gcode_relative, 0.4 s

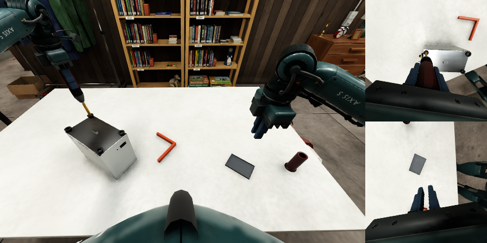R 399 -230 287, 0 0 -100, -100 0 0, 12. L 588 403 352, 0 1 -100, -68 -74 -1, 34. Base. Camera 111 -1 605, 73 -1 -68, -1 -100 0

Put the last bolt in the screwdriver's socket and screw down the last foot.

T2 G91 G1 X-0.7 Y0.1 Z-1.7 A0.0 B0.0 C0.0 S0.0
